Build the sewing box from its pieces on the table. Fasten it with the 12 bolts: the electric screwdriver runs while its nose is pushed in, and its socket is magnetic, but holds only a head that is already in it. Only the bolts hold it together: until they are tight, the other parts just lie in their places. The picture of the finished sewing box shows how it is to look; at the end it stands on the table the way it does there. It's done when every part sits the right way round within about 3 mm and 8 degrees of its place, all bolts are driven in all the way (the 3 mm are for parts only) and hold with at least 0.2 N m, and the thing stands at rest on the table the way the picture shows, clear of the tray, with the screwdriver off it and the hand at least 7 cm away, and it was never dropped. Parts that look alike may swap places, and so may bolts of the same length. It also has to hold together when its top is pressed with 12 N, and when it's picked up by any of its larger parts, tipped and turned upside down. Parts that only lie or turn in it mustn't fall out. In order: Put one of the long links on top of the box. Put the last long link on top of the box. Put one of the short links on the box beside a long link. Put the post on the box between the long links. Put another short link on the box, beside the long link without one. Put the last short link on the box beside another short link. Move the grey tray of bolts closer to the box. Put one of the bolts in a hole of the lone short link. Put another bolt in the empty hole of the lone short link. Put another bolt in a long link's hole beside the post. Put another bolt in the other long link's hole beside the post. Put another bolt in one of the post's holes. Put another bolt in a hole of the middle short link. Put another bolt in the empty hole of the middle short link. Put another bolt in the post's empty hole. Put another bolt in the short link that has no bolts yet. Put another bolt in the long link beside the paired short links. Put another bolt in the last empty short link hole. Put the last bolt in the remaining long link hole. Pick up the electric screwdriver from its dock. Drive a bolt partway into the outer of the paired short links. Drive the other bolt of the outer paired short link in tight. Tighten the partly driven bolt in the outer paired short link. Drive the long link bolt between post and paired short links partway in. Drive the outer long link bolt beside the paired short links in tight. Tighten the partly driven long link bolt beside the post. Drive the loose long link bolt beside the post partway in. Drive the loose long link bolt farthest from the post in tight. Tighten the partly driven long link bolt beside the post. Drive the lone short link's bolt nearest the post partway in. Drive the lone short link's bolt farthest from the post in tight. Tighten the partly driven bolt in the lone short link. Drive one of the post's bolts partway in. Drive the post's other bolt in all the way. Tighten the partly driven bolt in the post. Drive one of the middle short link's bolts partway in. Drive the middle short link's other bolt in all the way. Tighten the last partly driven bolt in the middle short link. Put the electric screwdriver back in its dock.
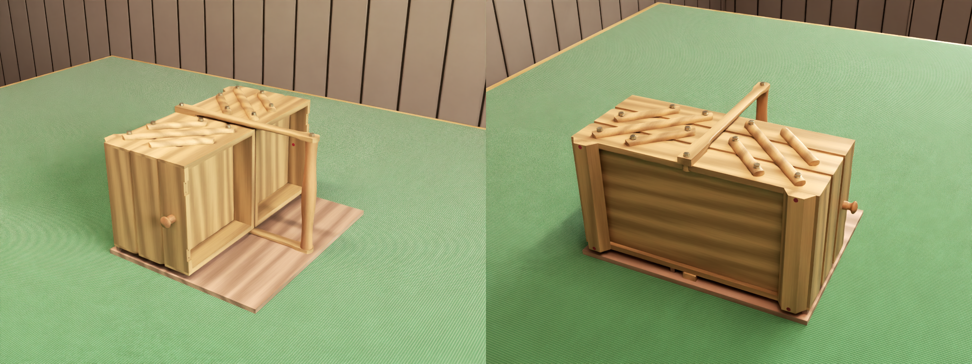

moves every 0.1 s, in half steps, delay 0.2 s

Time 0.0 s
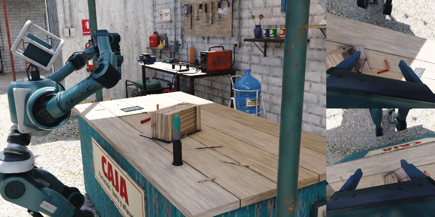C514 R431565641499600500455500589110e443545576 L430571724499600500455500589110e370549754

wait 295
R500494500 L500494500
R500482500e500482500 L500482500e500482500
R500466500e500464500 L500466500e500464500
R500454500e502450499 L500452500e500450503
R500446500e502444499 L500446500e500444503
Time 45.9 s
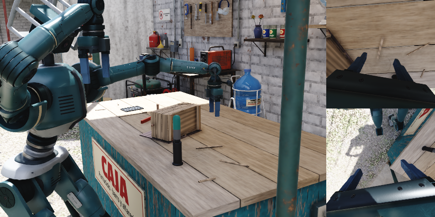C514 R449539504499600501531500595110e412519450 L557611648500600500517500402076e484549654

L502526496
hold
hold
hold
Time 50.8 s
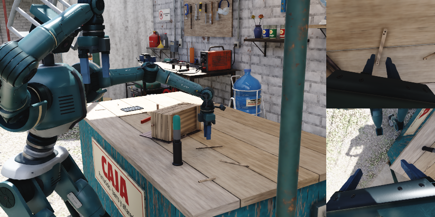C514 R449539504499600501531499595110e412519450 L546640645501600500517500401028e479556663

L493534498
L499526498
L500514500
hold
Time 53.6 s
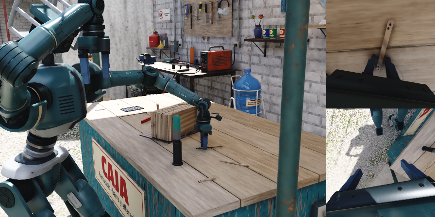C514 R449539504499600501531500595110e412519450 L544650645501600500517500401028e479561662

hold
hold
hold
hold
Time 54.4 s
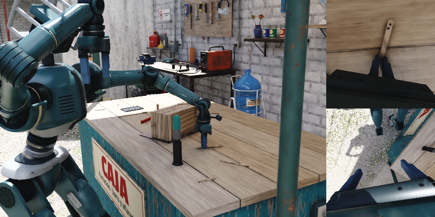C514 R449539504499600501531500595110e412519450 L544650645501600500517500401010e479561662

hold
hold
hold
L500500500500500500515
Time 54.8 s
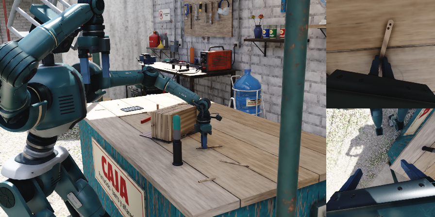C514 R449539504499600501531500595110e412519450 L544650645501600500517500401010e479561662

L499500498501500502505
hold
L500502500
hold
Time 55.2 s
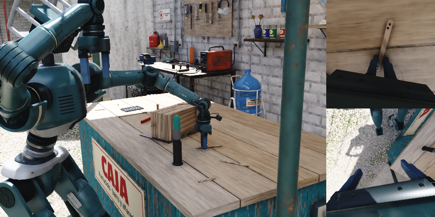C514 R449539504499600501531500595110e412519450 L544650645500600500517500401015e480561662

hold
L500502500500500500485
hold
hold
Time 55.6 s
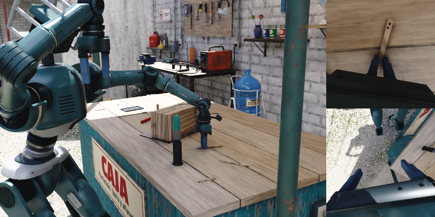C514 R449539504499600501531499595110e412519450 L544650645500600500517500401011e480561662

hold
hold
hold
hold
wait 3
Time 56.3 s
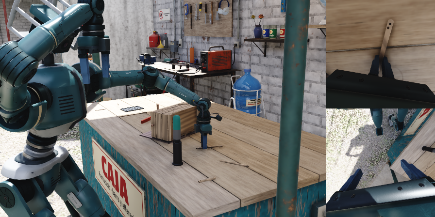C514 R449539504499600501531499595110e412519450 L544650645501600500517500401010e480561662

hold
hold
hold
hold
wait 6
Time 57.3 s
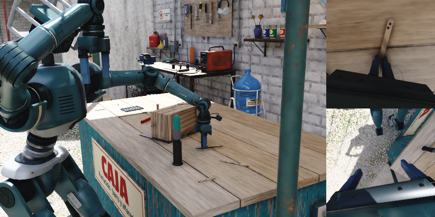C514 R449539504499600501531499595110e412519450 L544650645501600500517500401010e480561662

hold
hold
hold
hold
hold
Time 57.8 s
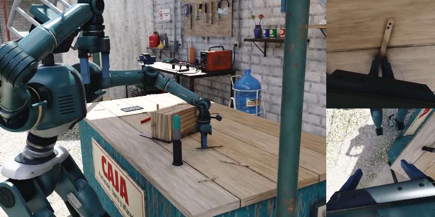C514 R449539504499600501531499595110e412519450 L544650645501600500517500401010e480561662

R501502502501502502500 L500498500
R503504500501506504500 L500486500
R506508500504510510495e500496503 L499464496500502497500
R508512501506514516500e495490504 L496442490500506494500
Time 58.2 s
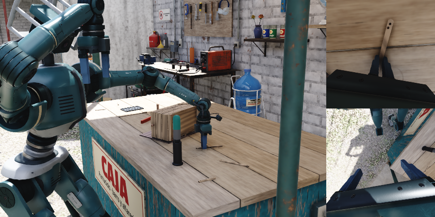C514 R449539504499600501532499595110e412520450 L544649645500600501517501401010e479560662

R510514502507518518494e494488505 L492426478501512492500
R513516502509522519500e495488504 L488416465501520486500
R514518501510524521497 L483412454501526480500
R513518502511524519500e507504502 L481416448500528479500
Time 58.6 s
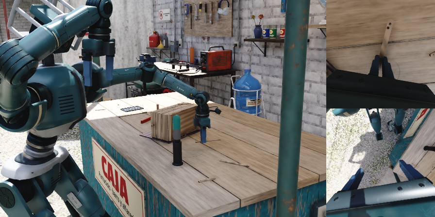C514 R451542504488599506543499591102e412518451 L543637642506600501510500401010e474553669

R514518504513524521496 L480418443499530477500
R514516504514524519500 L478416442497532479500
R514516504514524519497 L478414442497530479500
R514516504514524517500 L480414443494530478500
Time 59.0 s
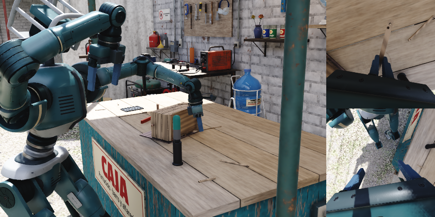C514 R453545505475595518558500582095e414520451 L539619631522597498489500401010e467548676

R515516505514522517496 L483418444494530478500
R518516505517522517500 L484424442493530480500
R518516505517524517497 L484434439490530479500e487488509
R517516504519524515500 L484450439490530479500
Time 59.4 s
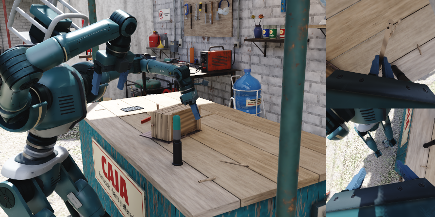C514 R456549506468589533571500571088e415524450 L534601619536593488468501405010e462546679

R517516507517524514496 L483462438490530479500
R519516507519524513500 L483474438489530481500
R520512504519524513497 L484482439486530481500
R520514504519524513500 L484490439484530482500
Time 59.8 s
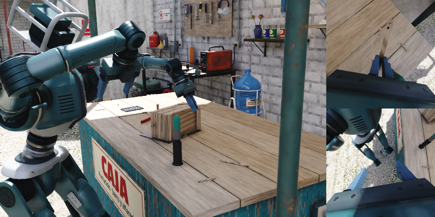C514 R459553507466580550582500557081e415529447 L531591607545585473448501415010e461545681

R520516504520522511496 L484496439484530482500
R521516506522522510500e488522486 L483496438483530483500
R521514506522524510496 L480496438483530483500
R520512504522524507500 L477494437483530486500
